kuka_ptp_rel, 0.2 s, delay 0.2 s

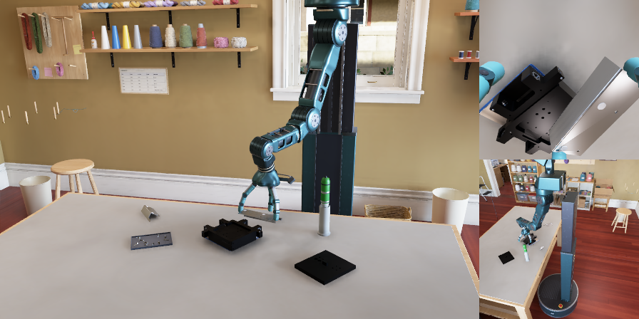R joints 27 21 65 -9 -112 -15, 428 -191 879, 21 -8 -98, 95 -21 22, 135, tips 0 -70 155, 68 39 153, -68 39 153. Torso joints 843. Base. Camera 1878 131 1548, -92 -25 -30, -26 97 -3

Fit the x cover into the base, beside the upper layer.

PTP_REL {A1 1.74, A2 1.32, A3 -3.78, A4 2.29, A5 0.96, A6 4.57}
GRIP(119.9)
